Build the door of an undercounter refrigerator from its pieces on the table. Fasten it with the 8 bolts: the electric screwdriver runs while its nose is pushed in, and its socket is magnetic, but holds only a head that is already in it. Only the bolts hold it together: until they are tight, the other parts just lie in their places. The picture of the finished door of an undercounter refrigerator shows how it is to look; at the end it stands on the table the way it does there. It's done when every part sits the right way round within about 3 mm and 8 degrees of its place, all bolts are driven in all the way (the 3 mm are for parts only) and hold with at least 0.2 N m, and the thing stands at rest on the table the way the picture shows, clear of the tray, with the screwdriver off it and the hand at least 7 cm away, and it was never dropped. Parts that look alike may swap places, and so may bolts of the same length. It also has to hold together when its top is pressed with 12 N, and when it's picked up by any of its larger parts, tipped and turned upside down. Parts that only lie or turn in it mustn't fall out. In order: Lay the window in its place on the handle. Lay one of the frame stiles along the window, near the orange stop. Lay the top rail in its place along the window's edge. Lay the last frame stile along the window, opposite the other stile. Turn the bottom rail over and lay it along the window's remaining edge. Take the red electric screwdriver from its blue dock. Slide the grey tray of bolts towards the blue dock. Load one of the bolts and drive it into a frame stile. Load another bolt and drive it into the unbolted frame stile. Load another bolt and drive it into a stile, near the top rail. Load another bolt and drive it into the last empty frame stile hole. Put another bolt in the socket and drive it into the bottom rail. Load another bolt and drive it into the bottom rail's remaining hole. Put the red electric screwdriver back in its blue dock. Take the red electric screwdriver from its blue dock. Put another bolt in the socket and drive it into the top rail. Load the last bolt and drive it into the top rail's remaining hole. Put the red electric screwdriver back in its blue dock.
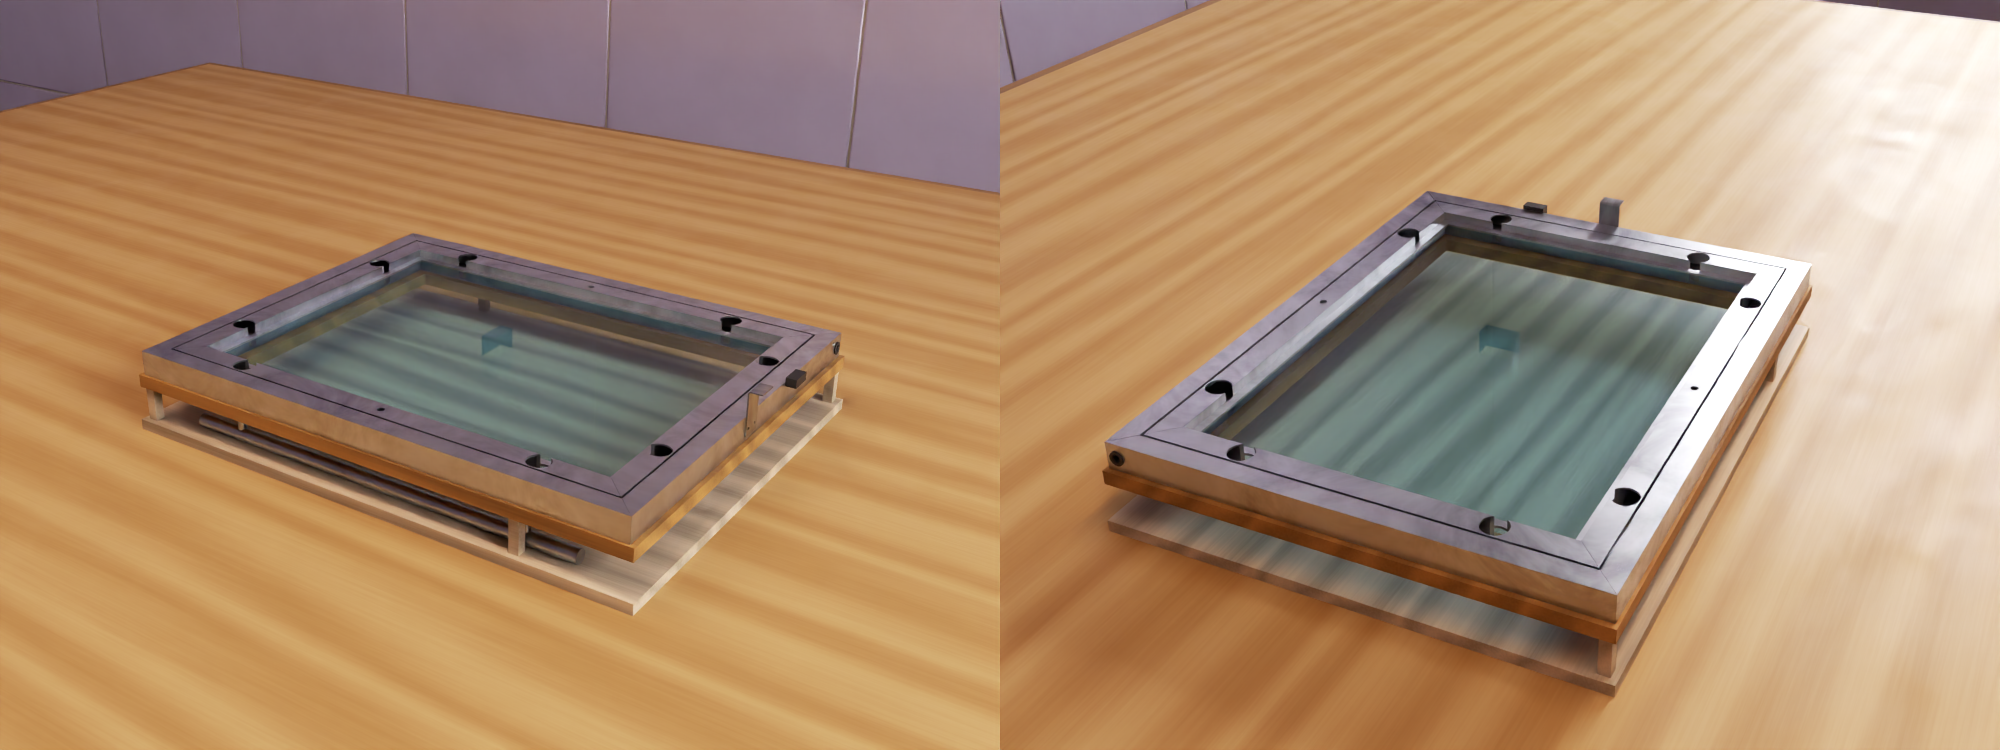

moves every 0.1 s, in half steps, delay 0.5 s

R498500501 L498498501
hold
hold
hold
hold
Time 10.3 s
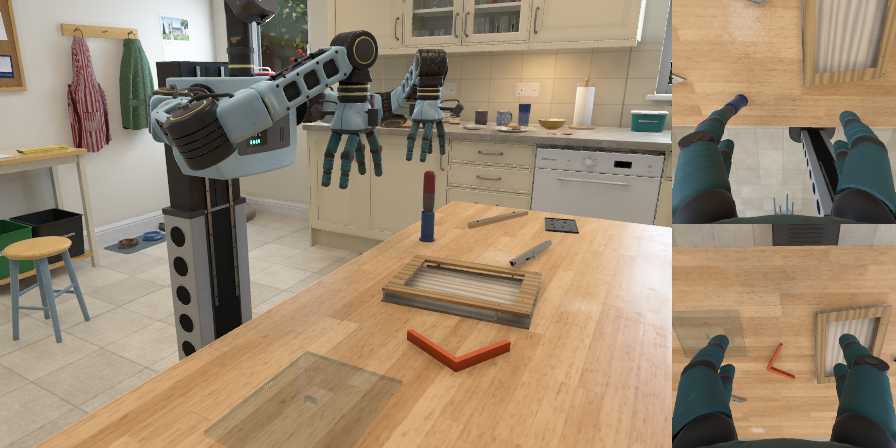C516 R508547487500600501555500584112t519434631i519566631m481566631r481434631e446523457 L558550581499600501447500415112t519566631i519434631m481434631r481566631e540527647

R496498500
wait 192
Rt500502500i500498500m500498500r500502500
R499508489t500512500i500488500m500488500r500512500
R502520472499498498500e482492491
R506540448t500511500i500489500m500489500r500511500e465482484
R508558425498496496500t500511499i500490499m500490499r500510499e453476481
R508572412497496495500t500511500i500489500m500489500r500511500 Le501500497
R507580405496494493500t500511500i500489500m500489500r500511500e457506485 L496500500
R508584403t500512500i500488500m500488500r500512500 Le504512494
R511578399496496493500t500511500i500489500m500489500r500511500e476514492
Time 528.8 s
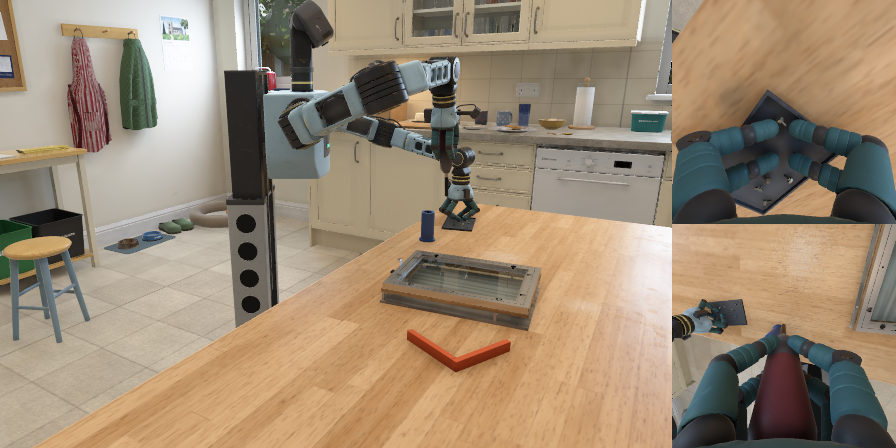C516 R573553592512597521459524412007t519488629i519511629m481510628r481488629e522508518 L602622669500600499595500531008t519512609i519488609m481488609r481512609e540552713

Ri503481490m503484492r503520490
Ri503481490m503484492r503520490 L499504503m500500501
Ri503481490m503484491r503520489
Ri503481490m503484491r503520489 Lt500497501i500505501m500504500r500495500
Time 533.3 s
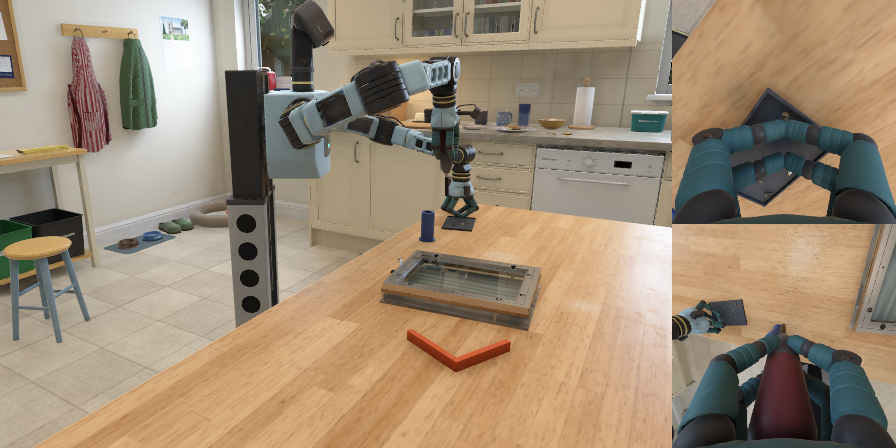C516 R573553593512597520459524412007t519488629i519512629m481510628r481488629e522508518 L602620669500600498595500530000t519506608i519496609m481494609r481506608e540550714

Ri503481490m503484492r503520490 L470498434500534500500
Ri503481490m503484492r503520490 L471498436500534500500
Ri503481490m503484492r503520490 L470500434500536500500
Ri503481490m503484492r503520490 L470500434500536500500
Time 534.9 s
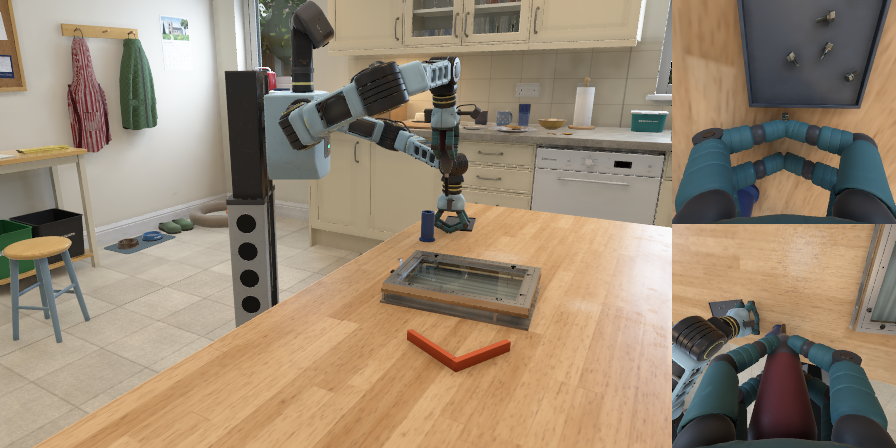C516 R573553592512597520459524412007t519488629i519512629m481510628r481488629e522508518 L586622635499600500595501468000t519506608i519496608m481495608r481505608e546552697

Rt498510496i503481490m503484492r503520490
Ri503481490m503484492r503520490
Ri503481490m503484492r503520490
Ri503481490m503484492r503520490
Ri503481490m503484492r503520490
Ri503481490m503484492r503520490
Ri503481490m503484492r503520490
Ri503481490m503484492r503520490
Ri503481490m503484492r503520490
Ri503481490m503484492r503520490
Ri503481490m503484492r503520490
Ri503481490m503484492r503520490
Ri503481490m503484492r503520490
Ri503481490m503484492r503520490
Ri503481490m503484492r503520490
Ri503481490m503484492r503520490
Ri503481490m503484492r503520490
Ri503481490m503484492r503520490
Ri503481490m503484492r503520490
Ri503481490m503484492r503520490
Ri503481490m503484492r503520490
Ri503481490m503484492r503520490
Ri503481490m503484492r503520490
Ri503481490m503484492r503520490
Ri503481490m503484492r503520490 L497500504r500491494
Ri503481490m503484492r503520490 L499500507i500508494
Ri503481490m503484492r503520490 L500500509m500508494
Ri503481490m503484492r503520490 L501498511r500492494
Ri503481490m503484492r503520490 L500498509
Ri503481490m503484492r503520490 L502498508
Ri503481490m503484492r503520490 L502500508
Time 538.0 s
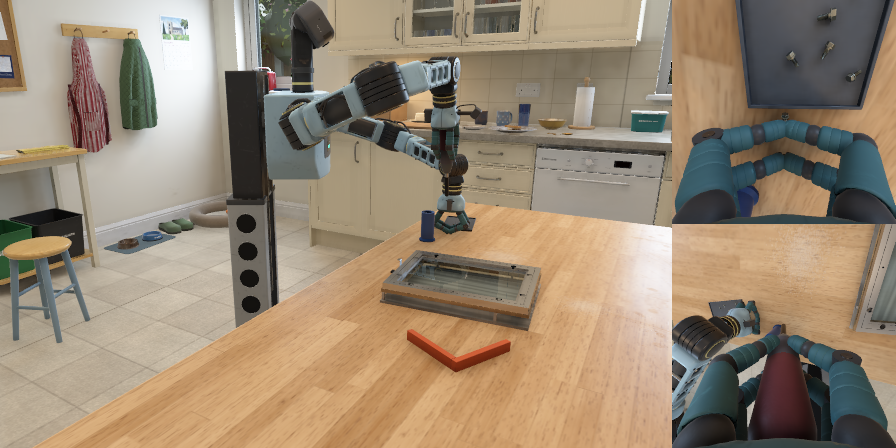C516 R573553592512597520459524412007t519488629i519511629m481510628r481488629e522508518 L586623635499600500595501468000t519506608i519496608m481495608r481505608e545553697

Ri503481490m503484492r503520490
Ri503481490m503484492r503520490
Ri503481490m503484492r503520490
Ri503481490m503484492r503520490
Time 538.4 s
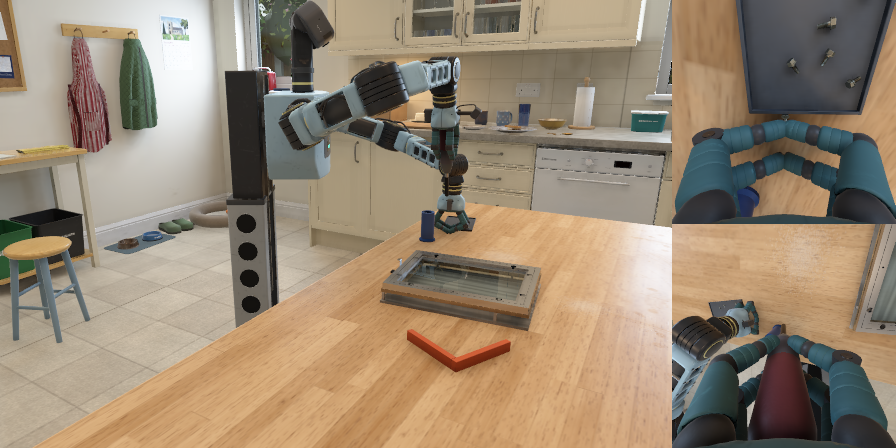C516 R573553592512597521459524412007t519488629i519511629m481510628r481488629e522508518 L587623636499600500595501468000t519506608i519496608m481495608r481505609e545553698

Ri503481490m503484492r503520490
Ri503481490m503484492r503520490
Ri503481490m503484492r503520490
Ri503481490m503484492r503520490 Lt500494495i500510492m500510492r500490492
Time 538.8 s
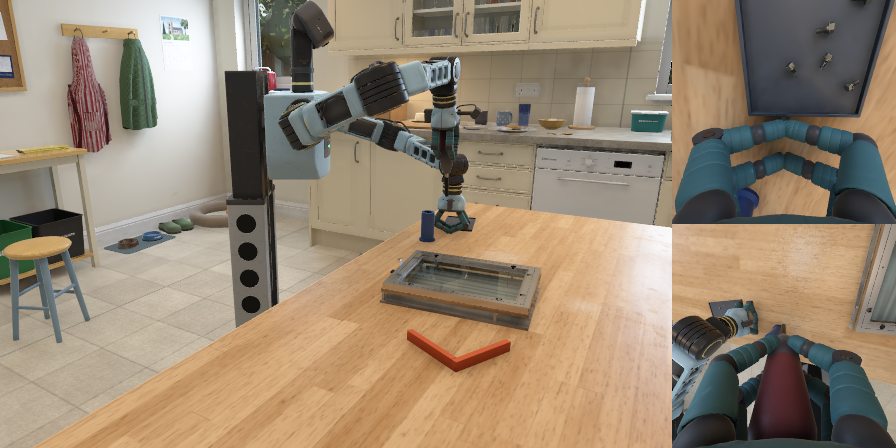C516 R573553592512597521459524412007t519488629i519511629m481510628r481488629e522508518 L587623637499600500595501468000t519506608i519496609m481495608r481505609e545553698

Ri503481490m503484492r503520489 Lt500491493i500513488m500514488r500486488
Ri503481490m503484492r503520489 Lt500491492i500514487r500486487
Ri503481490m503484492r503520490 L498498501m500514487r500486487
Ri503481490m503484492r503520490 L497494499
Ri503481490m503484492r503520490 L496490497
Ri503481490m503484492r503520489 L496486495
Ri503481490m503484492r503520489 L496482495
Ri503481490m503484492r503520489 L496482497
Ri503481490m503484492r503520490
Ri503481490m503484492r503520490
Ri503481490m503484492r503520489
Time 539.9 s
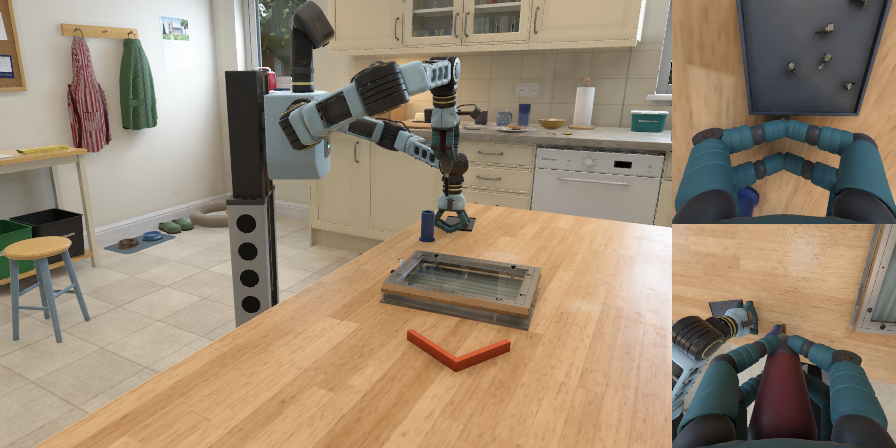C516 R573553592512597520459524412007t519488629i519511629m481510628r481488629e522508518 L587622636499600500595501468000t519506608i519496609m481495608r481505608e545552698

Ri503481490m503484492r503520489
Ri503481490m503484492r503520489
Ri503481490m503484492r503520490
Ri503481490m503484492r503520490
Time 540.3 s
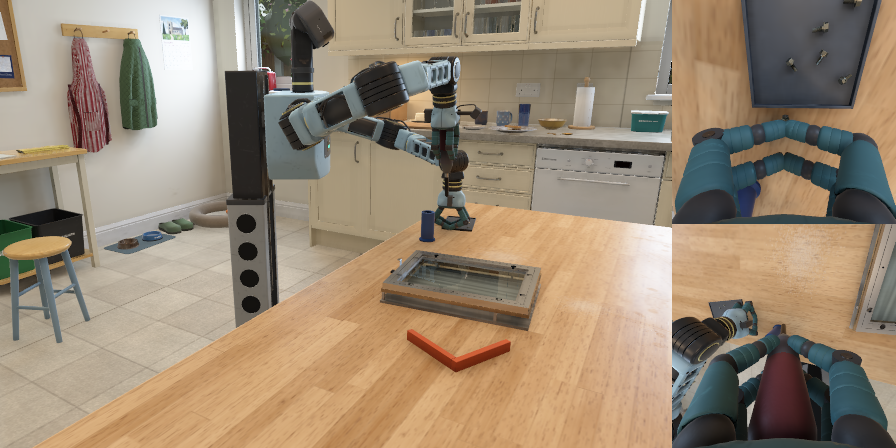C516 R573553592512597521459524412007t519488629i519511629m481510628r481488629e522508518 L587620636499600500595501468000t519506608i519496609m481495608r481505608e546552699

Ri503481490m503484492r503520489
Ri503481490m503484492r503520489
Rt498511495i503481490m503484492r503520489
Ri503481490m503484492r503520489
Ri503481490m503484492r503520490
Ri503481490m503484492r503520490
Ri503481490m503484492r503520490
Ri503481490m503484492r503520490
Ri503481490m503484492r503520490
Ri503481490m503484492r503520490
Ri503481490m503484492r503520490
Ri503481490m503484492r503520490
Ri503481490m503484492r503520490
Ri503481490m503484492r503520490
Ri503481490m503484492r503520490
Ri503481490m503484492r503520490
Ri503481490m503484492r503520490
Ri503481490m503484492r503520490
Ri503481490m503484492r503520490
Ri503481490m503484492r503520490
Ri503481490m503484492r503520490
Ri503481490m503484492r503520490
Ri503481490m503484492r503520490
Ri503481490m503484492r503520490
Ri503481490m503484492r503520490
Ri503481490m503484492r503520490 Li500514486
Ri503481490m503484492r503520490
Ri503481490m503484492r503520490
Ri503481490m503484492r503520490 L498498501500498500500
Ri503481490m503484492r503520490 L498498501500474500500
Ri503481490m503484492r503520490 L498498501500442500500
Ri503481490m503484492r503520490 L496498502500412500500
Ri503481490m503484492r503520490 L496498502500396500500
Ri503481490m503484492r503520490 L498498501499388498500e497508499
Ri503481490m503484492r503520490 L498500501499384498500
Ri503481490m503484492r503520490 L498500501500382500500
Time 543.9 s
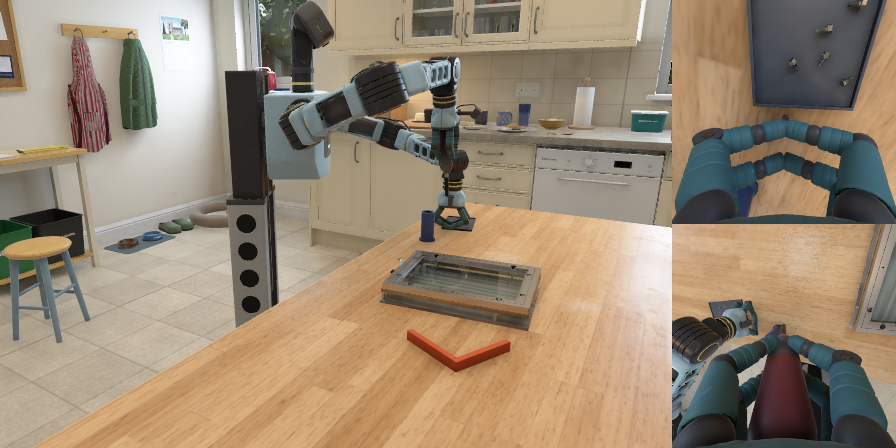C516 R573553592512597520459524412007t519488629i519512629m481510628r481488629e522508518 L587620636499600500597501475000t519506608i519496609m481495608r481505608e546552698

Ri503481490m503484492r503520490 L498500501500382500500
Ri503481490m503484492r503520490 L497500499500382500500
Ri503481490m503484492r503520490 L498498501500382500500
Ri503481490m503484492r503520490 L498498501500388500500e497508495
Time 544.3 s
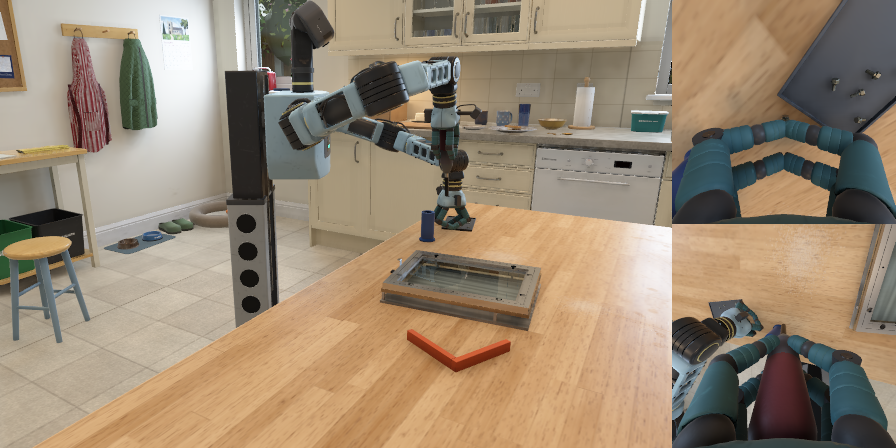C516 R573553592512597520459524412007t519488629i519512629m481510628r481488629e522508518 L587620635500600499594501535000t519506608i519496608m481495608r481505608e545553699

Ri503481490m503484492r503520490 L496498502500396500500
Ri503481490m503484492r503520490 L498496505497422504500
Ri503481490m503484492r503520490 L496494511494452510500
Ri503481490m503484492r503520490 L497488517486472518500
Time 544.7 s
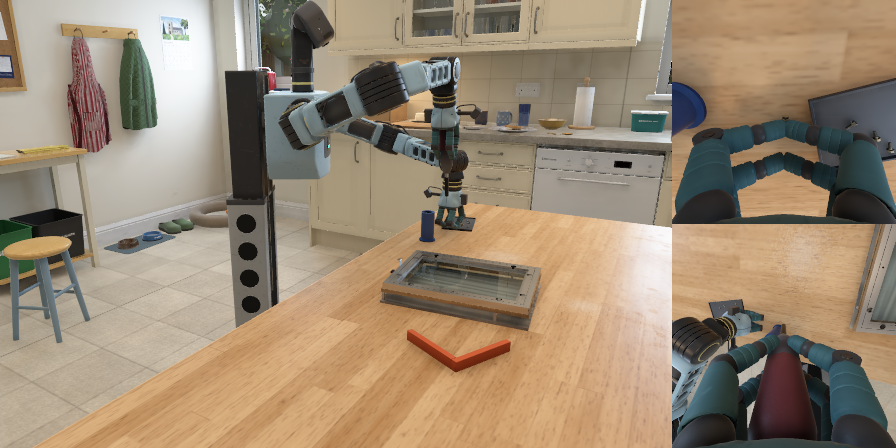C516 R573553592512597520459524412007t519488629i519512629m481510628r481488629e522508518 L588620635501600499549500587000t519506608i519496608m481495608r481505608e544556698

Ri503481490m503484492r503520490 L495486522483478524500
Ri503481490m503484492r503520490 L494482525480478528500
Ri503481490m503484492r503520490 L494482528479476530500
Ri503481490m503484492r503520490 L493482526477476531500t500491493
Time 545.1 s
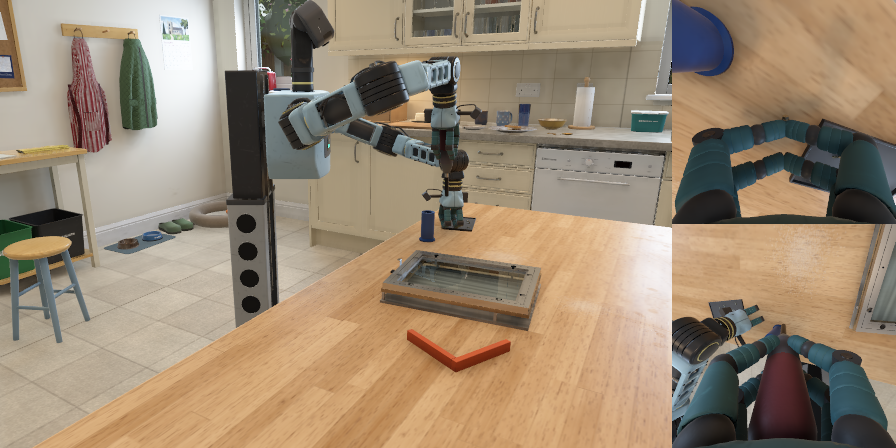C516 R573553592512597521459524412007t519488629i519512629m481510628r481488629e522508518 L588619635500600499494501600000t519506608i519496608m481495608r481505608e543557698

Ri503481490m503484492r503520490 L493484526476474532500
Ri503481490m503484492r503520490 L491484527476474534500
Ri503481490m503484492r503520490 L491484527478474533500
Ri503481490m503484492r503520490 L489484528478476533500
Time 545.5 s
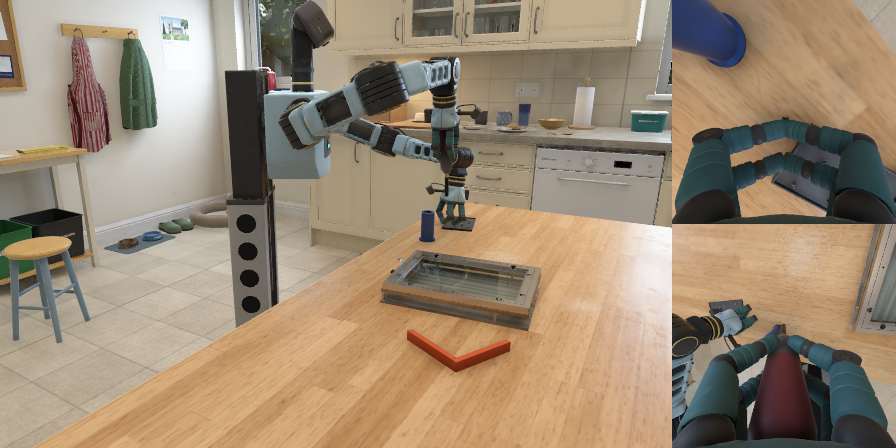C516 R573553592512597521459524412007t519488629i519512629m481510628r481488629e522508518 L587617638487598488479509597000t519506608i519496608m481495608r481505608e542558701

Ri503481490m503484492r503520490 L490484525477476531500
R496498506i503481490m503484492r503520490 L489484523477474531500
R497500512i503481490m503484492r503520490 L488484521477474531500
R498502532i503481490m503484492r503520490 L489486523477474531500
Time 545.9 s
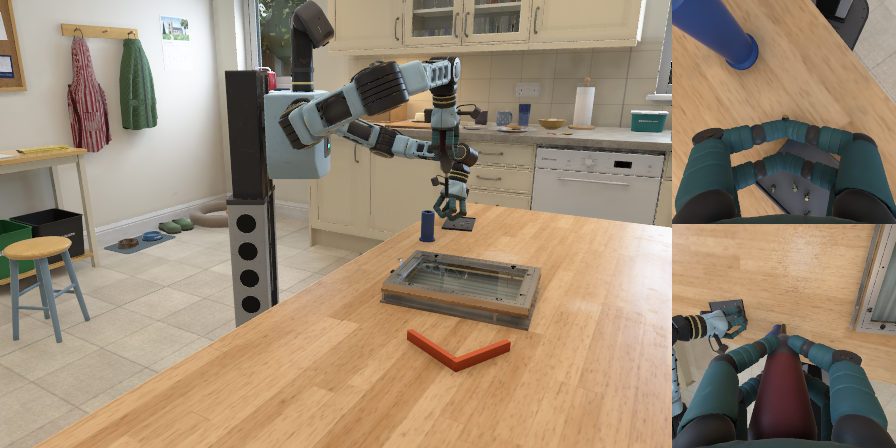C516 R573553592512597521459524412007t519488629i519512629m481510628r481488629e522508518 L586614642472592472462516591000t519506608i519496608m481495608r481505608e541559705

R500506554i503481490m503484492r503520490e527486536 L486488522477476531500
R501510580i503481490m503484492r503520490 L487488524477474531500
R501516602i503481490m503484492r503520490 L487488524477474531500
R499516616t499511495i503481490m503484492r503520490 L488488521476474532500
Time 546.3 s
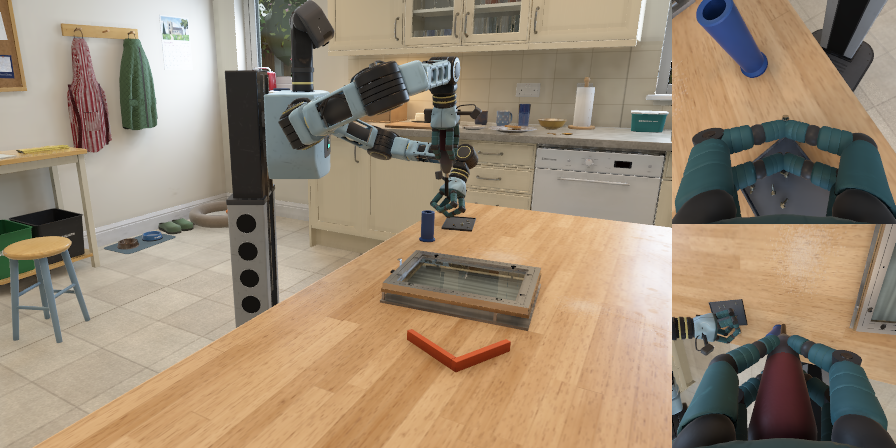C516 R573553593512597520459524412007t519488629i519512629m481510628r481488629e522508518 L585611646461580455445519582000t519506608i519496608m481495608r481505608e539561707

R499516621i503481490m503484492r503520490 L488490521476476532500e486512512
R499518625i503481490m503484492r503520490 L487492520476476534500
R501518629i503481490m503484492r503520490 L487494520478474533500
R501518629503500496500i503481490m503484492r503520490e538498610 L486494518477474531500
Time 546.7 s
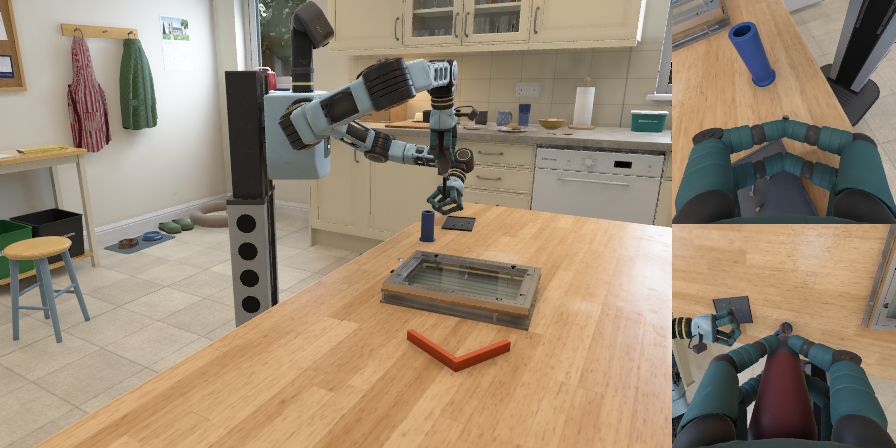C516 R573555602512597520459523412007t519488629i519511629m481510628r481488629e526506524 L583609650456566439430518569000t519506608i519496608m481495608r481505608e536564710

R501516624i503481490m503484492r503520490 L488494517479476530500
R500514605i503481490m503484492r503520490 L488496512481480525500
R499510585i503481490m503484492r503520490 L489498510484484521500
R500506555i503481490m503484492r503520490 L492498506489488514500
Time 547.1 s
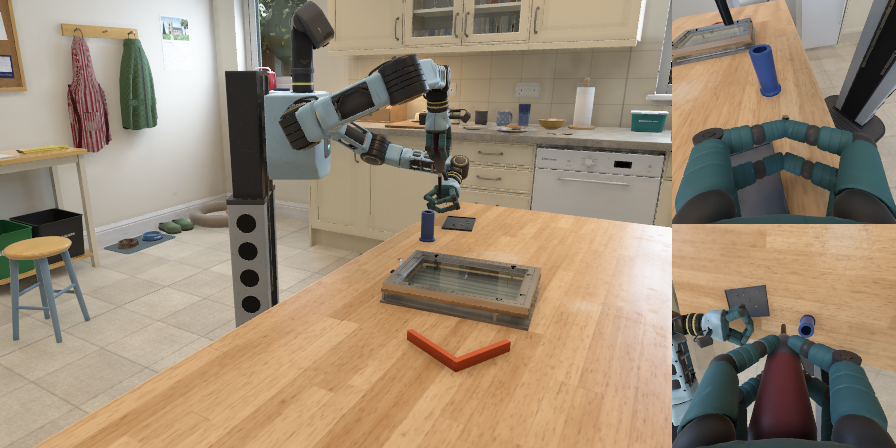C516 R574559623511597520459523412007t519489629i519512629m481510628r481488629e536504539 L581607653455547424418512556000t519505608i519496608m481495608r481505608e533567713

R500504531i503481490m503484492r503520490
R500500513i503481490m503484492r503520490
Ri503481490m503484492r503520490
Ri503481490m503484492r503520490 L496498497
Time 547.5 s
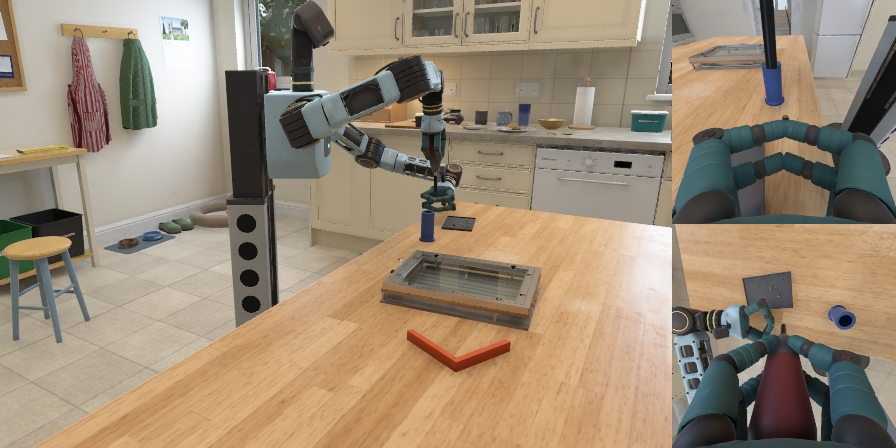C516 R574562644512597520459523412007t519489629i519512629m481510628r481488629e541504558 L580607656460530414410503543000t519505608i519497608m481495608r481505608e529570716

Ri503481490m503484492r503520490
Ri503481490m503484492r503520490
Ri503481490m503484492r503520490
Ri503481490m503484492r503520490
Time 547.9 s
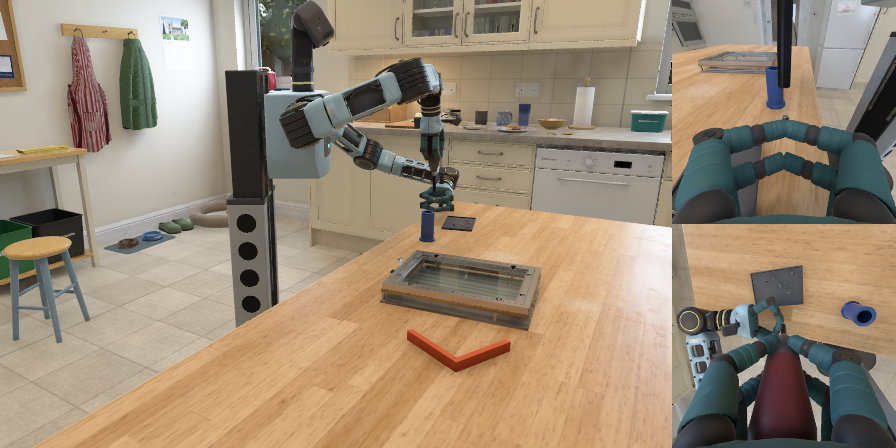C516 R575563650513597521459524412007t519489629i519512629m481510628r481488629e542505565 L579606657462525411408500539000t519505608i519497608m481495608r481505608e527571716

Ri503481490m503484492r503520490
Ri503481490m503484492r503520490
Ri503481490m503484492r503520490
Ri503481490m503484492r503520490
Ri503481490m503484492r503520490
Ri503481490m503484492r503520490
Ri503481490m503484492r503520490
Ri503481490m503484492r503520490
Ri503481490m503484492r503520490
Ri503481490m503484492r503520490
Ri503481490m503484492r503520490
Ri503481490m503484492r503520490
Ri503481490m503484492r503520490
Ri503481490m503484492r503520490
Ri503481490m503484492r503520490
Ri503481490m503484492r503520490
Ri503481490m503484492r503520490
Ri503481490m503484492r503520490
Ri503481490m503484492r503520490
Ri503481490m503484492r503520490
Ri503481490m503484492r503520490
Ri503481490m503484492r503520490
Ri503481490m503484492r503520490
Ri503481490m503484492r503520490
Ri503481490m503484492r503520490
R496500497i503481490m503484492r503520490
R496508500i503481490m503484492r503520490
R496516502i503481490m503484492r503520490
R497522504i503481490m503484492r503520490
R498522505i503481490m503484492r503520490
R497518504i503481490m503484492r503520490
R498512501i503481490m503484492r503520490
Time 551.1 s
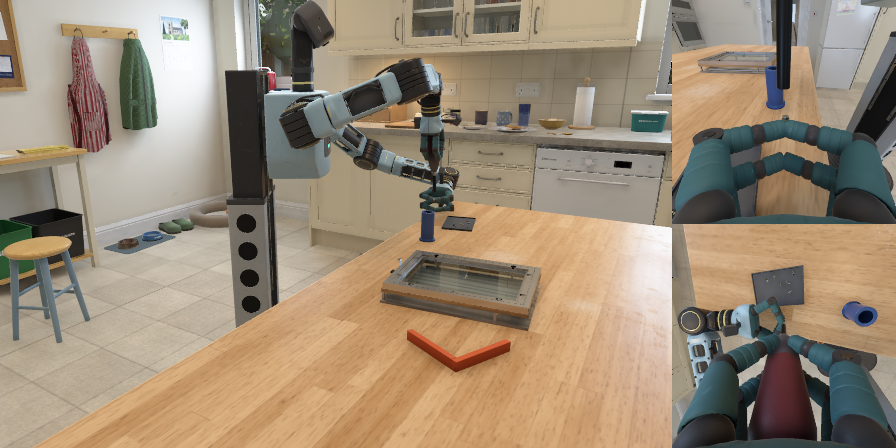C516 R575563650513597521459524412007t519489629i519512629m481510628r481489629e542505565 L579606657462525411408500540000t519505608i519497608m481495608r481505608e527571716

R499506498i503481490m503484492r503520490
R498504496501506502500i503481490m503484492r503520490
R497502495504528507500i503481490m503484492r503520490
R496500495506552513500i503481490m503484492r503520490
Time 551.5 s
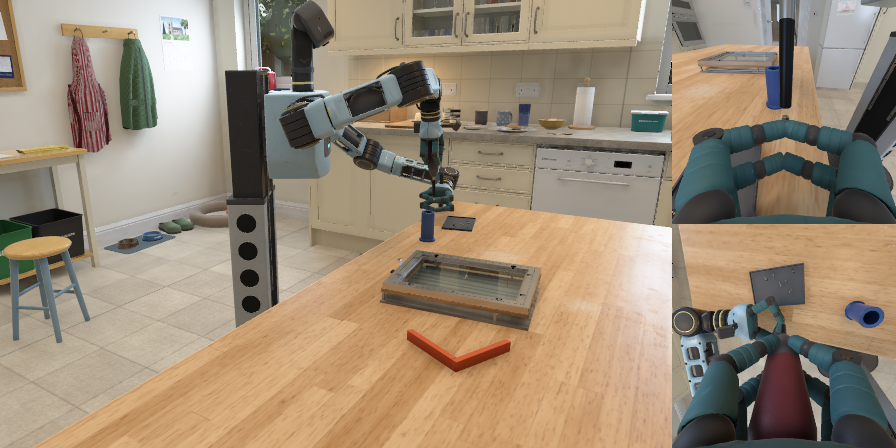C516 R575567651513597521459524412007t519489629i519512629m481510628r481489629e543507566 L579606657462525411408500540000t519505608i519497608m481495608r481505608e527571716

R495498498507568514500i503481490m503484492r503520490
R494498501508572516500i503481490m503484492r503520490e494486514 L497496499
R495496504506574517500i503481490m503484492r503520490
R500496504506574517500i503481490m503484492r503520490
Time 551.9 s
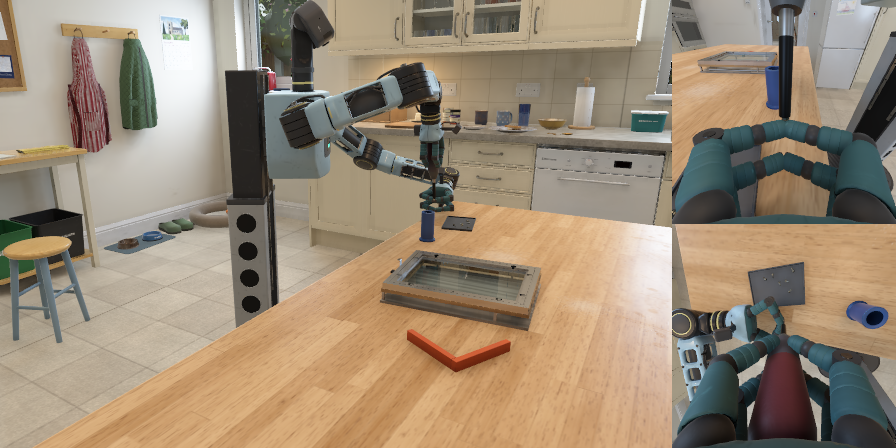C516 R575569651513597521457524413007t519489629i519511629m481510628r481489629e543508567 L579606657462525411408500540000t519505608i519497608m481495608r481505608e527571716

R504498503506574517500i503481490m503484492r503520490
R504500498508574516500i503481490m503484492r503520490
R503500496508574516500i503481490m503484492r503520490
R500500496508574516500t498510496i503481490m503484492r503520490
